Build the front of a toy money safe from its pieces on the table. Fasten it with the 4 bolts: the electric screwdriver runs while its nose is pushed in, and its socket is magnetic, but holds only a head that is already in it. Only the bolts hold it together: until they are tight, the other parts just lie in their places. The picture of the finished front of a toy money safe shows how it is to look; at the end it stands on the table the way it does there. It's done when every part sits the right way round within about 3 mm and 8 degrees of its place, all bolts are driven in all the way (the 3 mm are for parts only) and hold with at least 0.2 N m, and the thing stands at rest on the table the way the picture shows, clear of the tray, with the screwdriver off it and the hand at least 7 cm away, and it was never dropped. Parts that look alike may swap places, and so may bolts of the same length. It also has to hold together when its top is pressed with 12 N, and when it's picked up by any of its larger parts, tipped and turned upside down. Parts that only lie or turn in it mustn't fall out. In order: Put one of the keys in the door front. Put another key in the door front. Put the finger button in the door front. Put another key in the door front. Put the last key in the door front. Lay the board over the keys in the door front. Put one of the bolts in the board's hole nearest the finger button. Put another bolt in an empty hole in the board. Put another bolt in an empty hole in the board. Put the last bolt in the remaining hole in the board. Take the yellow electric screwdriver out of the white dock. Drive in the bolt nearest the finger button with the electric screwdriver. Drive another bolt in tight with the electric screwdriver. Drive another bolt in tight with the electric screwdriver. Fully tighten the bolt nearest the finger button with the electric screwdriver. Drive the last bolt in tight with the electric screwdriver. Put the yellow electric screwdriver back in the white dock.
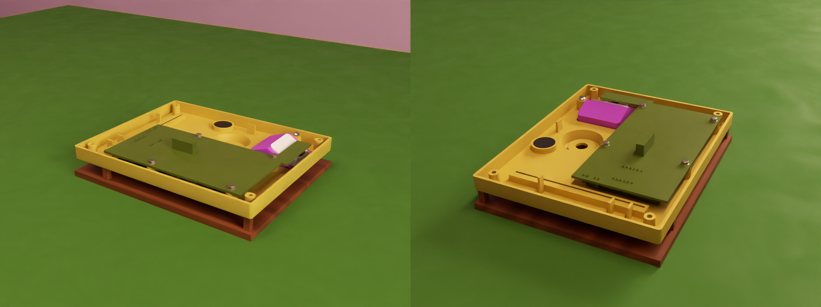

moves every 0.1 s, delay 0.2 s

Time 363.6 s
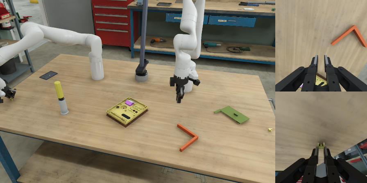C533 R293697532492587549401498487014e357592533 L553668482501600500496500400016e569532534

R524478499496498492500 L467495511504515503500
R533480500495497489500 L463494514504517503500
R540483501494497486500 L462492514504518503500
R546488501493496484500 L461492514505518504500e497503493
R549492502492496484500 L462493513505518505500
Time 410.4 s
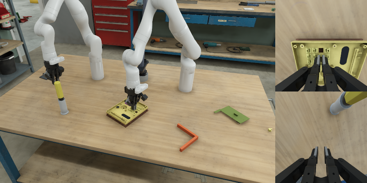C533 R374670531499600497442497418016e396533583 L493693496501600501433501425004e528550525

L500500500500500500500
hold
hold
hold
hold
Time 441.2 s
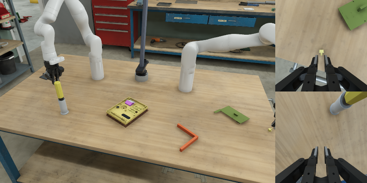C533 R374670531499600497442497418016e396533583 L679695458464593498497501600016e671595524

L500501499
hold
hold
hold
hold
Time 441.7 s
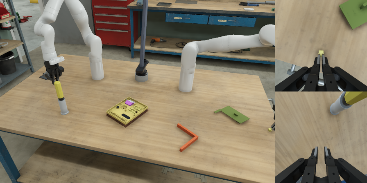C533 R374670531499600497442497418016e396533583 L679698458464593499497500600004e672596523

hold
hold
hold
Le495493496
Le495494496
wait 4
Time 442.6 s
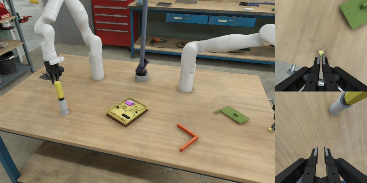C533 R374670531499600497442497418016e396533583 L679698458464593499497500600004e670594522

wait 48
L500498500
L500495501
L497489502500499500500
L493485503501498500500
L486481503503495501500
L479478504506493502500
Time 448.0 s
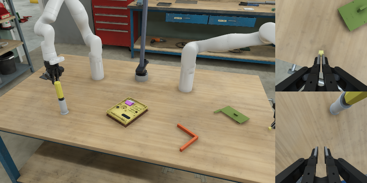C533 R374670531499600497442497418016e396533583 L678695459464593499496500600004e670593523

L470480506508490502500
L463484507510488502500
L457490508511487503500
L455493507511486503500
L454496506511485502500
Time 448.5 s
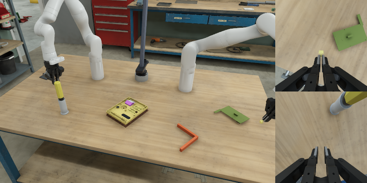C533 R374670531499600497442497418016e396533583 L663685461461592505479486597004e664581523

L454497506512485501500
L456498506512486501500
L457501507512486501500
L457501508512486501500
L456500509512486501500
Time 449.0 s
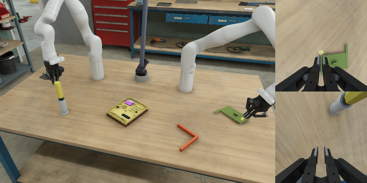C533 R374670531499600497442497418016e396533583 L639683465456589513455466583004e655571519

L456499509512486500500
L455500508513486500500
L455498506513487500500
L457499506513487499500
L458498506513487499500
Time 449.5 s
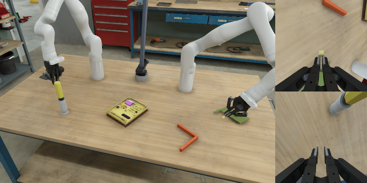C533 R374670531499600497442497418016e396533583 L615684470451585521436449558004e645565513

L457498508513487499500
L456497509513487498500
L455497508513487498500
L454497508514487498500e481497487
L455499508514488498500
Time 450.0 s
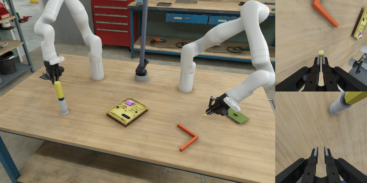C533 R374670531499600497442497418016e396533583 L591683474447580529424441527004e634562505

L456500507514488497500
L457500507514488497500
L458500508514488497500
L458500509514489497500
L457500509514489497500
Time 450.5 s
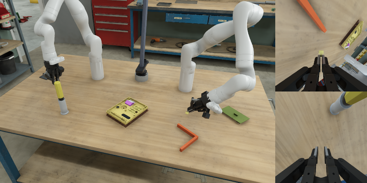C533 R374670531499600497442497418016e396533583 L568682478444574537419442492004e622561497

L455498509514489496500
L453498510514489496500
L453498509514489496500
L455498509515489496500
L455497508515490495500
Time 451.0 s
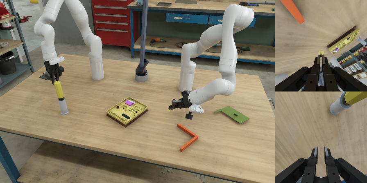C533 R374670531499600497442497418016e396533583 L543682483441568544420455462004e609563489

L455496508515490495500
L456496509515490495500
L456496509515491495500
L456497508515491495500
L459501507514492495500
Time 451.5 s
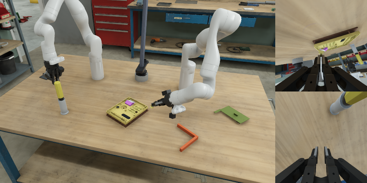C533 R374670531499600497442497418016e396533583 L519680488438560551426477437004e594565483

L465507506512493496500e481516487
L473512504509495497500
L481514503506496498500
L488514501504497499500
L495514500
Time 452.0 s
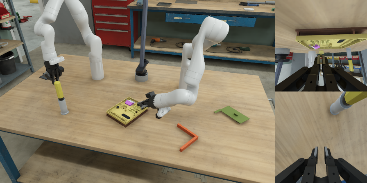C533 R374670531499600497442497418016e396533583 L500683491437553556433498426004e581573476

L499511499
L501506499
L501503499
L501501500
hold
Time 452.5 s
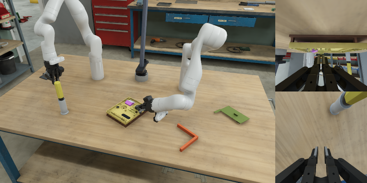C533 R374670531499600497442497418016e396533583 L498688491436552556434500425004e579579473

hold
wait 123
L501502499
L501505499501500500500
L501507499
L501507500
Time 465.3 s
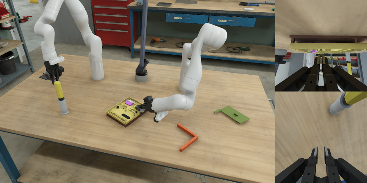C533 R374670531499600497442497418016e396533583 L499689491436552556434500425004e579579472

L501506500
L500505500500499500500
hold
hold
L500500500
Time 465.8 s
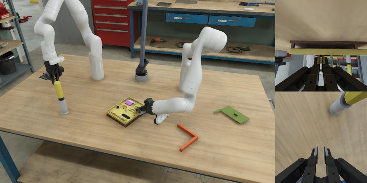C533 R374670531499600497442497418016e396533583 L499692491436552556435501424004e579582471

hold
hold
Le496499500
hold
hold
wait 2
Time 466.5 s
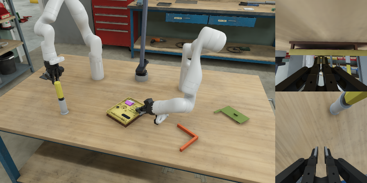C533 R374670531499600497442497418016e396533583 L499692491435552556435501424004e578582471

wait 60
L500501500
L500502500
L500502500500500500514
L500501500500500500506
hold
hold
hold
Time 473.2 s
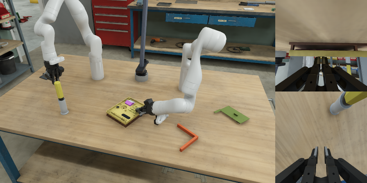C533 R374670531499600497442497418016e396533583 L499693491435552556435501424009e578582470

hold
hold
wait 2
Le496499501
hold
hold
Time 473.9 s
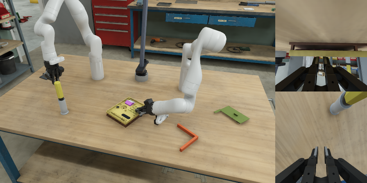C533 R374670531499600497442497418016e396533583 L499693491435552556435501424011e578582470

hold
hold
hold
hold
hold
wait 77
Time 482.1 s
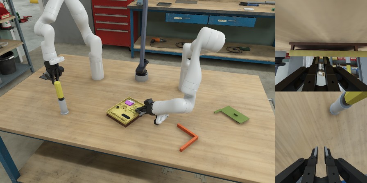C533 R374670531499600497442497418016e396533583 L499693491435552556435501424011e577582471

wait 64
L500497500
L500493500
L501488499
L504485499499500500500
L511484500498501499500
L519483500496501498500
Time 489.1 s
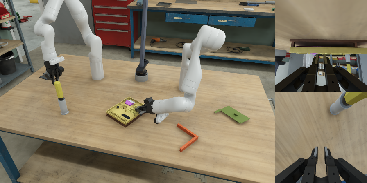C533 R374670531499600497442497418016e396533583 L499690491435552556435501424012e577580472

L530487500495501496500
L538490500493501495512
L545495500492502494500
L550498498491503493500
L553500498490503493500
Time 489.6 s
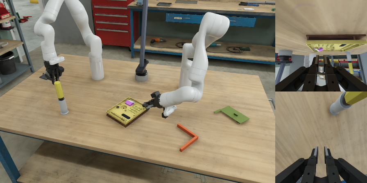C533 R374670531499600497442497418016e396533583 L511683491439559552434498425012e582567481

L554500498490503493500
L554500498491503492500
L553500498491503492500
L554501498490503492500
L554502499490504492500
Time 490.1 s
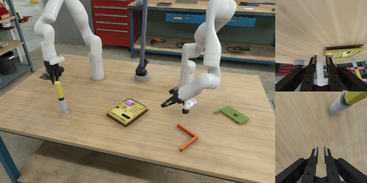C533 R374670531499600497442497418016e396533583 L539682490449575543430494429024e590554493

L553501499491504492500
L553500499491503492500
L553501498491503491500
L554502499491504491500
L554503499491504491500
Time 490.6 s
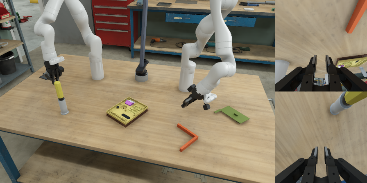C533 R374670531499600497442497418016e396533583 L568683489463588530425491434024e596546505

L554502500491503492500
L553502499491503492500
L553501498491504491500
L553501499492504491500
L554500498492504491500
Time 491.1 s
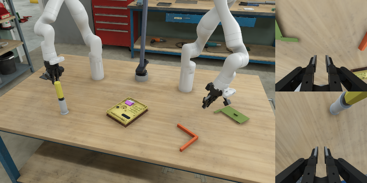C533 R374670531499600497442497418016e396533583 L597684488477596516420492440024e601541515

L554501498492503490500
L552502499492504491500
L547505500493503492500
L540509500494502493500
L529512500495502494500
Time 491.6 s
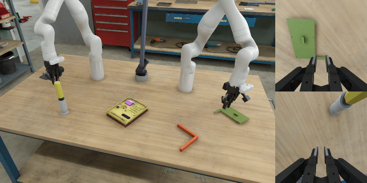C533 R374670531499600497442497418016e396533583 L626685487494600503415496447024e606539521

L521513500497502496500
L511511499498501497500
L504509499
L500505500
hold
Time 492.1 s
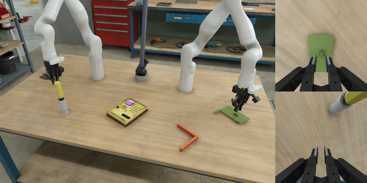C533 R374670531499600497442497418016e396533583 L641690487502600495413500450024e613542520

hold
hold
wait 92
L499501500
L499502500
L498505501
